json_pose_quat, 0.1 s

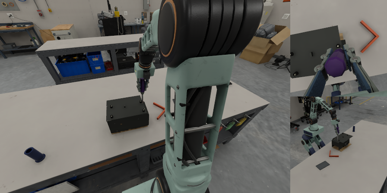R 538 -56 285, 27 1 -96, 0 -100 -1, 27. Base. Camera -1 108 691, 72 -25 -65, -32 -95 0
{"arm": {"position": [0.538, -0.056, 0.285], "rotation": [0.006, -0.991, 0.000, -0.134], "gripper": 0.027}, "base": [0.000, 0.000, 0.000]}

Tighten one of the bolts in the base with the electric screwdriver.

{"arm": {"position": [0.538, -0.057, 0.280], "rotation": [0.003, -0.991, 0.000, -0.132], "gripper": 0.000}}
